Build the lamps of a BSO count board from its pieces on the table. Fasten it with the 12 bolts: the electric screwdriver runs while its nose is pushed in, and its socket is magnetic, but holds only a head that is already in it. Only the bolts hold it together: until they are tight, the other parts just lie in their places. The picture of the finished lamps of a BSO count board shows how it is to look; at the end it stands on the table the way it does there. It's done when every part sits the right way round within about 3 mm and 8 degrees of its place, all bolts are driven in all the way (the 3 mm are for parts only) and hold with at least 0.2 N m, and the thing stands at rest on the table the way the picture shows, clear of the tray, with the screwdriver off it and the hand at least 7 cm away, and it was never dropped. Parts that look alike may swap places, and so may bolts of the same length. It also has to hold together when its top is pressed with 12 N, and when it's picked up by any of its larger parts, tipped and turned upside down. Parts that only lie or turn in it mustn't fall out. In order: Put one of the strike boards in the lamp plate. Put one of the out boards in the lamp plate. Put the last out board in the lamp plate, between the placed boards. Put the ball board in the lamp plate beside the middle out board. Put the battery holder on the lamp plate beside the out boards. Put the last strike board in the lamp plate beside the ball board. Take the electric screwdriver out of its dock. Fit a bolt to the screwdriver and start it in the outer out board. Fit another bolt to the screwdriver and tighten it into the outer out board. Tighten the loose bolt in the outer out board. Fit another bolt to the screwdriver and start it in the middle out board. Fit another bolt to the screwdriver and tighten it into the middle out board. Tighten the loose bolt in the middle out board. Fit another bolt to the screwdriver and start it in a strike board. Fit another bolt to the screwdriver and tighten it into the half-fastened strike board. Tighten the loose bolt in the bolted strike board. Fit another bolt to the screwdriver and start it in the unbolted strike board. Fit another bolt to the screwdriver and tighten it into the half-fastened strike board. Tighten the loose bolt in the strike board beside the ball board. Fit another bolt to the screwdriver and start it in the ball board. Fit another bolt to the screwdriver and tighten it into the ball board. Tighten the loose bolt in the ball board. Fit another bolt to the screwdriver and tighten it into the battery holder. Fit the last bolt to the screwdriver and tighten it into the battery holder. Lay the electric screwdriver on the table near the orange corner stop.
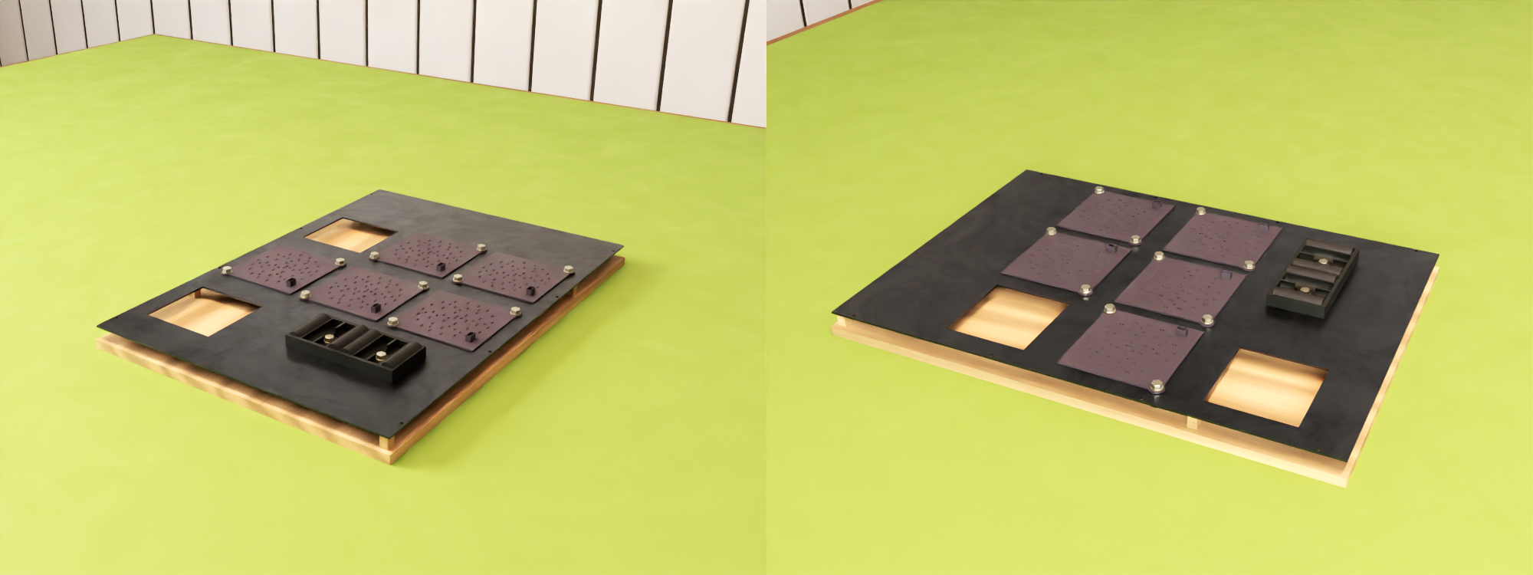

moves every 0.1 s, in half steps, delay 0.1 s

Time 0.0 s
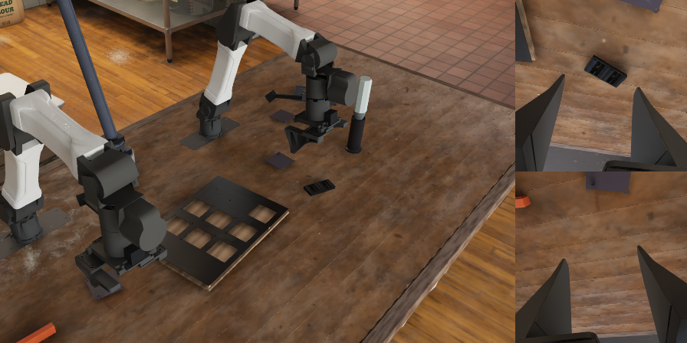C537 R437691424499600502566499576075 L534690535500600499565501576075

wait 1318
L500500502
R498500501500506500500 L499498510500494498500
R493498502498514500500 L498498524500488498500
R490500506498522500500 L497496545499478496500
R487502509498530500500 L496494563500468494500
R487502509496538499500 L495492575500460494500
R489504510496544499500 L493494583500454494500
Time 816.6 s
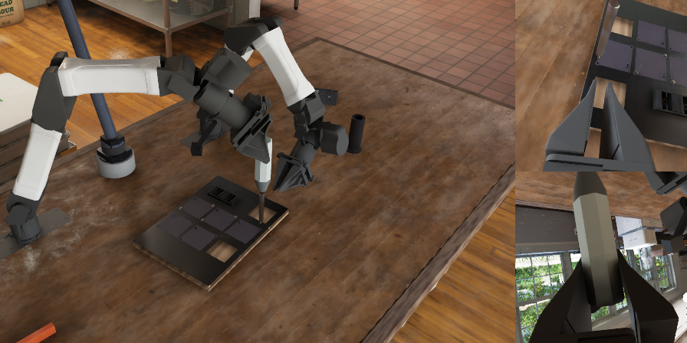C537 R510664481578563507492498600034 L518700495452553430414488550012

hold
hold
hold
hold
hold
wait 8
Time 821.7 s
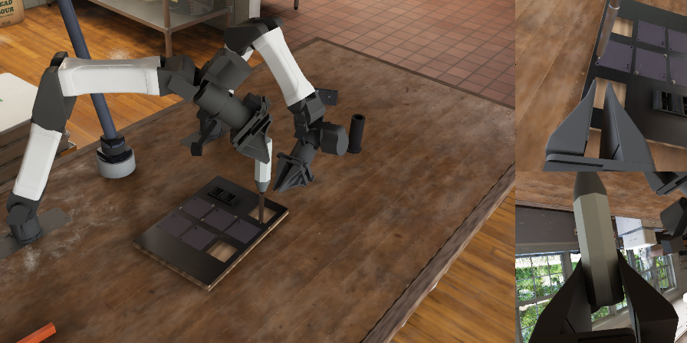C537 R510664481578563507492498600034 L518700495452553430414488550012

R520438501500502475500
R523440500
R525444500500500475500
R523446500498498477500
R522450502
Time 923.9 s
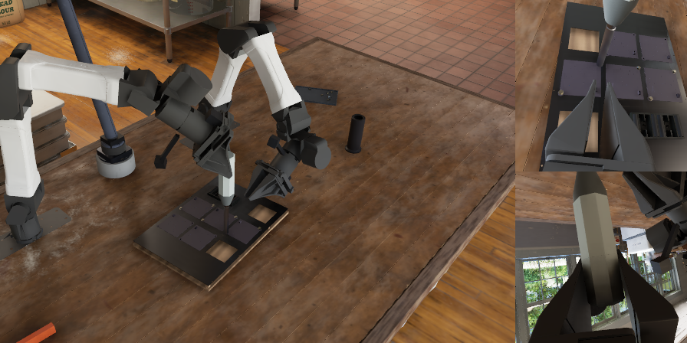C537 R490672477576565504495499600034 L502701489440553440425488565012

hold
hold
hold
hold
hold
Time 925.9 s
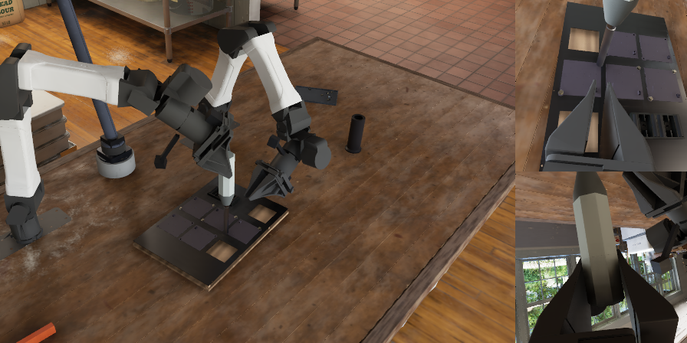C537 R490672477576565504495499600034 L502701489440553440425488565012

hold
hold
hold
hold
hold
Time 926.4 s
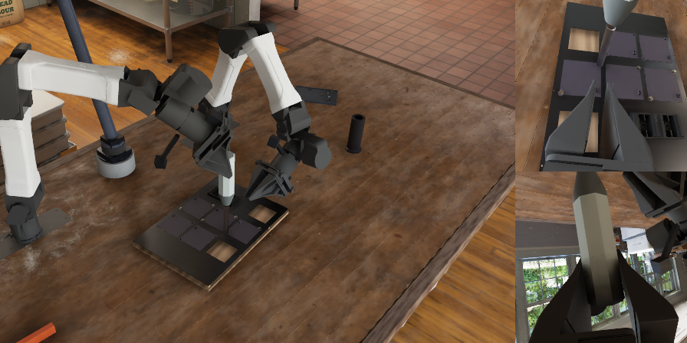C537 R490672477576565504495499600034 L502701489440553440425488565012

hold
hold
hold
hold
hold
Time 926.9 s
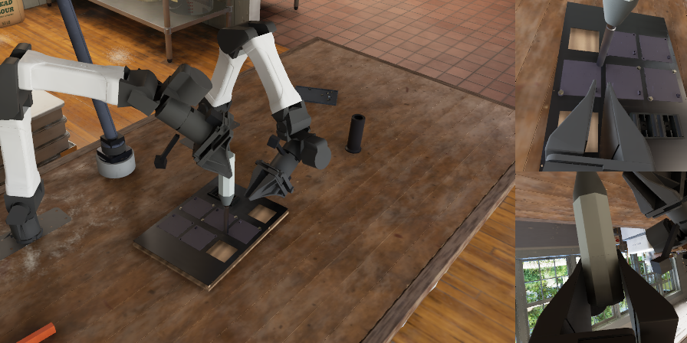C537 R490672477576565504495499600034 L502701489440553440425488565012

hold
hold
hold
hold
hold
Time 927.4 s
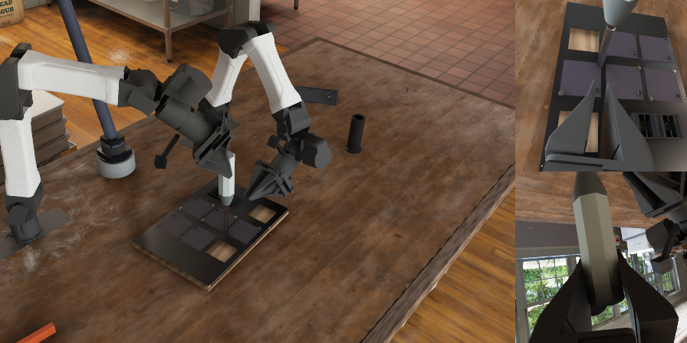C537 R490672477576565504495499600034 L502701489440553440425488565012

hold
hold
hold
hold
hold
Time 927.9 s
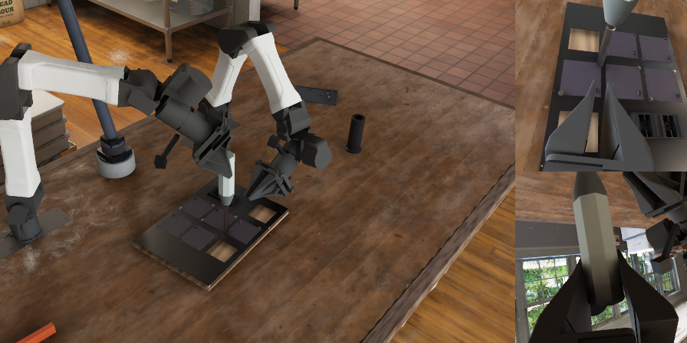C537 R490672477576565504495499600034 L502701489440553440425488565012

hold
hold
hold
R420626496500504556500
R428614498499502551500
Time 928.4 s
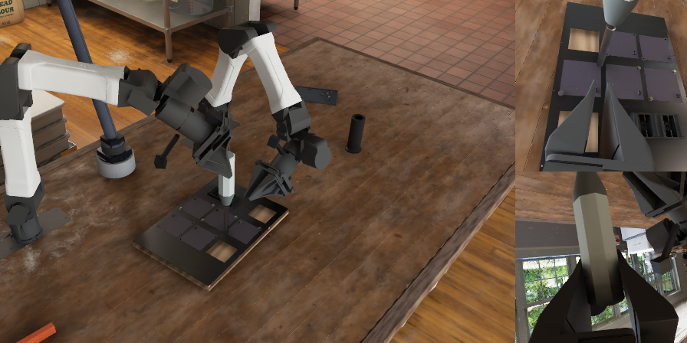C537 R490672477576565504495499600034 L502701489440553440425488565012

R436600498501502546500
R450576495501502537500
R462552496501502527500
R475528492504502517500
R485512486508502510500
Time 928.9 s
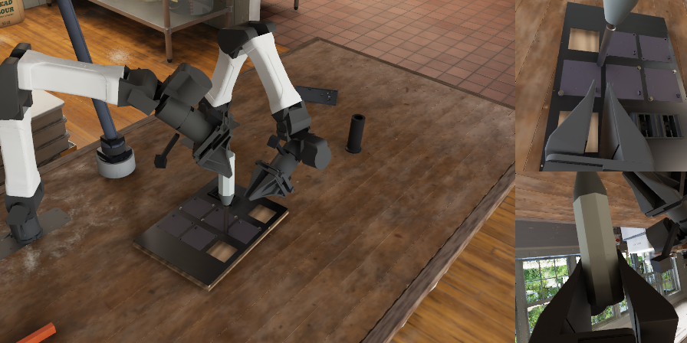C537 R490672477576565505495498600034 L502701489440553440425488565012

R492506473515502506500
R498506458524502504500
R502506443531504502500
R505508431535504501500
R509510426535504499500
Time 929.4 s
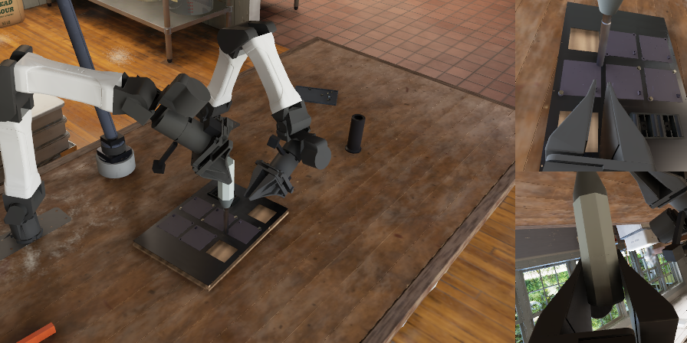C537 R491671468576562518495477597034 L502701489440553440425488565012

R512510422536504497500
R513508423534504494500
R514504429529504493500
R514494446521502491500
R514480460513500489500
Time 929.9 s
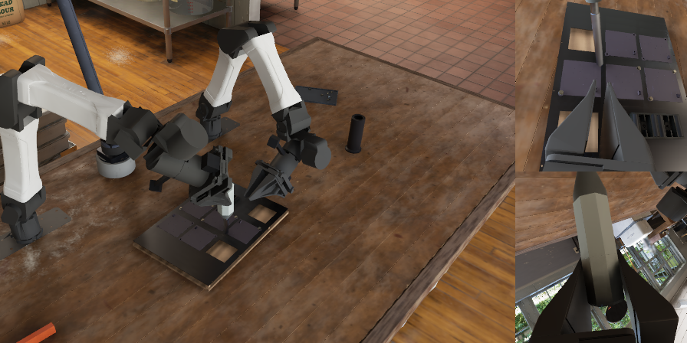C537 R491673458576556533496454589034 L502701489440553440425488565012

R514464477508498485500
R514448487504496484500
R514434495502496484500
R516424500501494482500
R518424503
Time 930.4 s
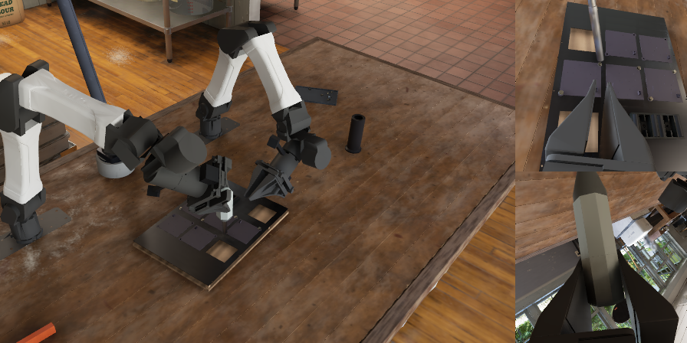C537 R490671456576554535497449586034 L502701489440553440425488565012

R516432502
hold
R514448503
hold
hold
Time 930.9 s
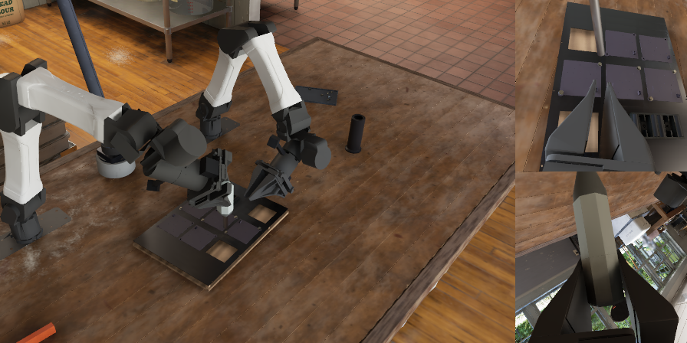C537 R490669456576554535496449586034 L502701489440553440425488565012

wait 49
R518450511495494480500 L511500499498496501500
R521446522488494476500 L526498504498492500500
R529440532476494473500 L542498513500488500500
R535432550467494469500 L561496522500482500500
R538424563461492465500 L572496525500478500500
